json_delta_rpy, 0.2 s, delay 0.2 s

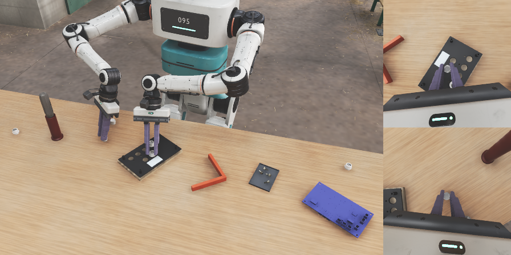R 493 -202 29, 24 -15 -96, -52 -85 0, 19. L 499 30 39, 41 16 -90, 35 -94 0, 19. Base. Camera 1254 525 893, -71 -31 -64, -41 91 1

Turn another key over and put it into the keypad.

{"right": {"position": {"x": -0.1, "y": 0.3, "z": 2.2}, "grip": 0.00}, "left": {"position": {"x": 0.0, "y": 0.0, "z": 1.6}, "grip": 0.28}}
